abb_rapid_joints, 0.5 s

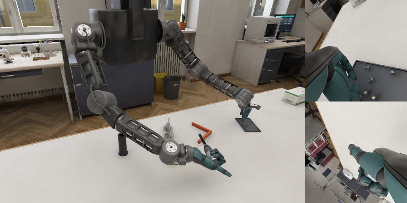R joints 38 6 -46 47 133 -31 64, 687 59 180, 39 78 50, 36 37 -86, 0, tips 65 95 80, 22 34 67, 5 31 61, -11 32 66. L joints 13 36 -11 75 3 -96 108, 455 560 23, 0 0 -100, 32 -95 0, 1, tips 17 -35 106, 18 -59 108, 7 -44 74, -10 -40 66. Torso joints 415. Base. Camera 997 -493 685, -74 49 -46, 55 84 1
T_ROB_R: MoveAbsJ [38.5,6.3,-45.8,47.1,133.4,-31.3,64.4], vmax, fine, tool0;
T_ROB_R: g_MoveTo 0.0;
T_ROB_R: Set_thumb [65.0,95.5,79.6];
T_ROB_R: Set_index [21.6,33.5,67.0];
T_ROB_R: Set_middle [4.6,30.7,60.6];
T_ROB_R: Set_ring [-11.1,32.4,65.7];
T_ROB_L: MoveAbsJ [12.8,36.4,-11.0,75.0,2.8,-96.1,108.0], vmax, fine, tool0;
T_ROB_L: g_MoveTo 1.0;
T_ROB_L: Set_thumb [17.5,-35.1,105.9];
T_ROB_L: Set_index [18.4,-58.6,107.8];
T_ROB_L: Set_middle [6.7,-43.5,73.9];
T_ROB_L: Set_ring [-9.8,-40.3,65.7];
Set_torso [415.4];
Set_base [0.0,0.0,0.0];

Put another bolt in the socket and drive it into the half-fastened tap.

T_ROB_R: MoveAbsJ [38.7,6.4,-46.1,47.1,133.3,-31.1,65.0], vmax, fine, tool0;
T_ROB_R: Set_thumb [63.1,96.4,79.7];
T_ROB_R: Set_index [21.5,36.0,61.8];
T_ROB_R: Set_middle [4.7,34.6,57.1];
T_ROB_R: Set_ring [-11.5,35.2,61.0];
T_ROB_L: MoveAbsJ [15.2,35.4,-11.5,71.7,2.1,-95.6,108.4], vmax, fine, tool0;
T_ROB_L: g_MoveTo 0.7;
T_ROB_L: Set_thumb [17.6,-35.7,105.9];
T_ROB_L: Set_index [18.4,-58.7,107.8];
T_ROB_L: Set_middle [6.7,-43.5,74.0];
T_ROB_L: Set_ring [-9.8,-40.3,65.8];
